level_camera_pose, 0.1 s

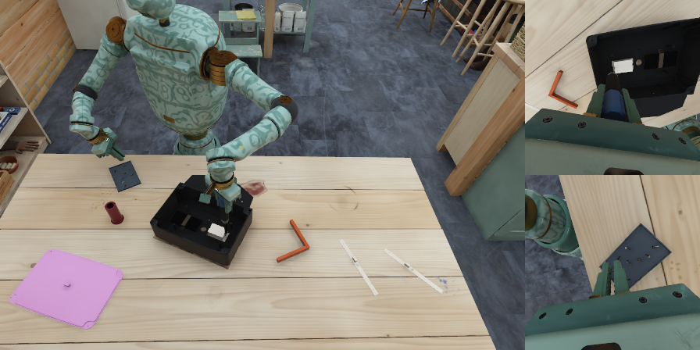R -546 995 934, 39 92 10, -3 13 -99, 7. L -86 860 604, 0 100 -1, -73 1 69, 27. Base. Camera 1083, 3 76 65, 100 -4 0
R363749483539592510497513401007 L478715401500600499427501569027 B500500500

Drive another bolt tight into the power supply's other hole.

R362751487533593515530505405009 L478715401500600499427500569000
